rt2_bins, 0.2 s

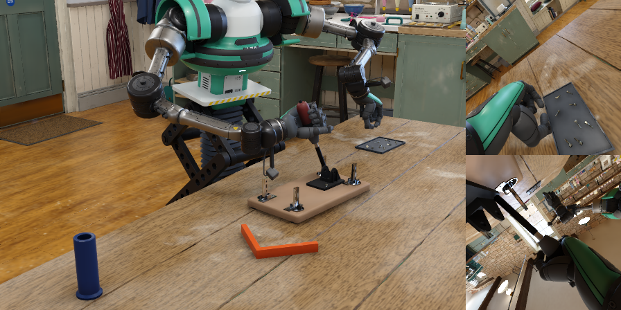R 588 -112 186, 74 62 26, -62 78 -8, 0, tips 35 63 103, 20 37 69, 6 35 70, -9 30 67, -21 29 66. L 388 292 46, 8 2 -100, 23 -97 0, 4, tips 17 -33 106, 18 -61 108, 6 -43 74, -10 -40 66, -22 -39 60. Base. Camera 1634 -1264 594, -75 59 -31, 62 78 -1

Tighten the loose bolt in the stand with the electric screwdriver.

0 126 124 135 128 128 127 255 128 128 128 128 128 128 128 128 128 128 128 128 128 128 128 128 128 128 128 128 128 244 128 128 128 128 128 128 128 128 128 128 128 128 128 128 128 128 128 128
